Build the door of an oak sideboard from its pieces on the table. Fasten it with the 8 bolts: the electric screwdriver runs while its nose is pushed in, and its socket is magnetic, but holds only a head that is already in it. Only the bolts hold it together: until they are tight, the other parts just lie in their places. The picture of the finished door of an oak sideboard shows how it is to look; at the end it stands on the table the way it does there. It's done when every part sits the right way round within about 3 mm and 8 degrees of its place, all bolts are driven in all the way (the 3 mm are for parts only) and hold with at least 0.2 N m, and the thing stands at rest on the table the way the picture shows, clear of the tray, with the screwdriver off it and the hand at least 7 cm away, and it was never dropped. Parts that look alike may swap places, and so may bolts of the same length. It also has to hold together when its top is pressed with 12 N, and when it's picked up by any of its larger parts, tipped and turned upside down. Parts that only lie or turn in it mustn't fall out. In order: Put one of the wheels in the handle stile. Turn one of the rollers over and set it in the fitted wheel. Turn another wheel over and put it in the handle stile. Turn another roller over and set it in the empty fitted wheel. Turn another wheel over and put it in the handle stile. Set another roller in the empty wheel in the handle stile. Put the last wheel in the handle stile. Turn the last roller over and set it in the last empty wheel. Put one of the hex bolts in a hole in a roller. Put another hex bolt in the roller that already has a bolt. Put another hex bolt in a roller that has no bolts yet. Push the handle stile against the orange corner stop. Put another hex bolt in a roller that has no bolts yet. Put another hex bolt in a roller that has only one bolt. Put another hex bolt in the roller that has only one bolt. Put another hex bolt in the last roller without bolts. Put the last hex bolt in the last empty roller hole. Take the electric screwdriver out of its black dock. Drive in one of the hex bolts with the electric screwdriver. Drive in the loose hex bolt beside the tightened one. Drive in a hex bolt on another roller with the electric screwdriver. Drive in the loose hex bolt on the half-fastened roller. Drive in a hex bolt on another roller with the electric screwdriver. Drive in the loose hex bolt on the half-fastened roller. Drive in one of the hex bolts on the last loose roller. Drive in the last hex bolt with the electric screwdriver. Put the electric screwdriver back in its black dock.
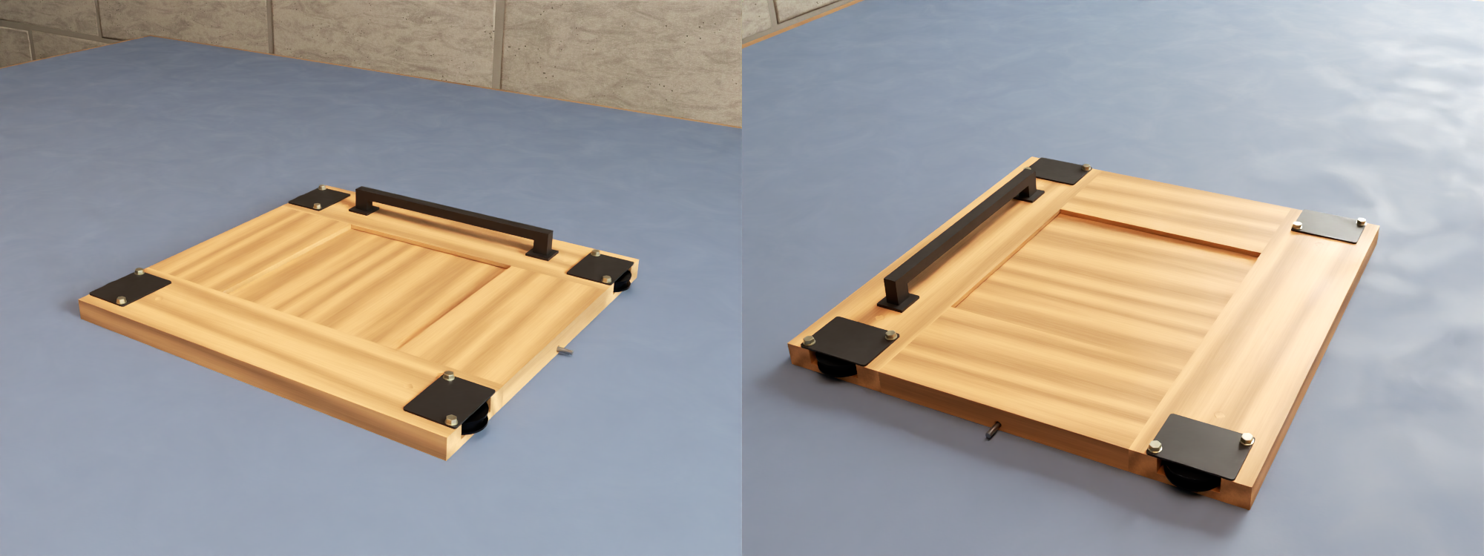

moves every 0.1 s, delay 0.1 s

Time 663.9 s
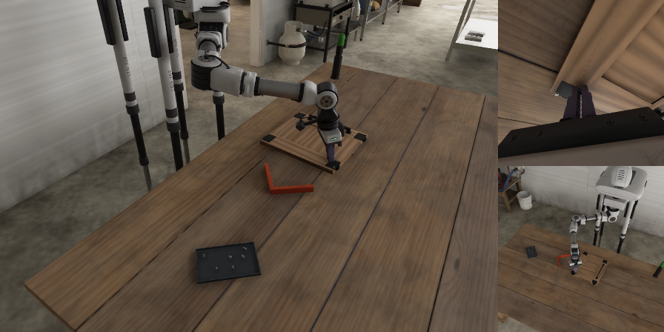C537 R569662475521598501495500600005e469596493

R500499500
R500498500
hold
hold
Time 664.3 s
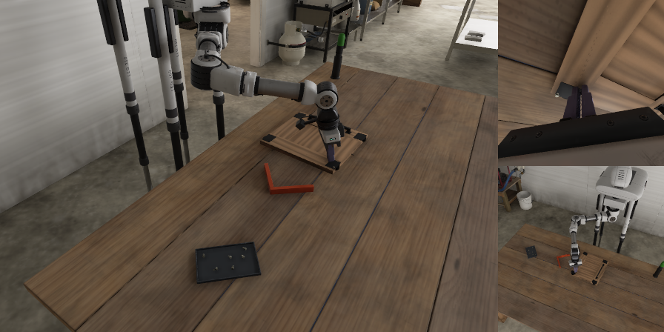C537 R569662475521598501497500600005e469595493

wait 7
R500500501
R500501501500500500514
R500501501500500500507
hold
hold
